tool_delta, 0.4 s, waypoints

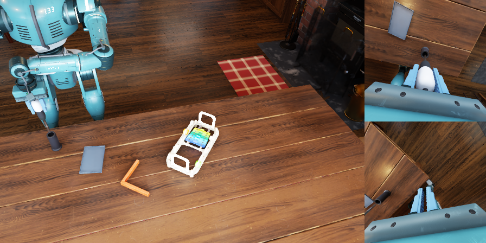R -862 831 858, 0 100 0, -95 0 31, 8. L -565 828 845, 0 100 0, -96 0 -27, 34. Base. Camera 1074, 2 72 69, 100 -2 0

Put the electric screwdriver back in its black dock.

R500500500500500500501 L500499547500500500466 B500500500
